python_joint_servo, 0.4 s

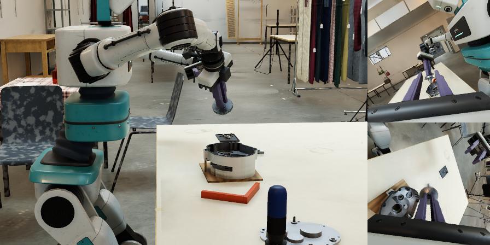R joints 114 40 -108 118 -78 40 -65, 437 6 220, 21 60 -77, 56 57 60, 12. L joints 72 82 -85 97 0 75 -123, 400 229 290, 0 -100 1, -94 0 -34, 40. Torso joints 310. Base. Camera 242 -1693 519, 4 98 -21, 100 -4 -1
right.servo_j([1.989, 0.698, -1.892, 2.062, -1.367, 0.707, -1.137])
right.gripper.move(0.012)
left.servo_j([1.250, 1.425, -1.481, 1.684, -0.006, 1.313, -2.153])
left.gripper.move(0.040)
torso.move(0.310)
base.move(0.000, 0.000, 0.000)

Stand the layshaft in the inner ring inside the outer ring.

right.servo_j([2.044, 0.548, -1.934, 1.968, -1.311, 0.904, -0.980])
right.gripper.move(0.006)
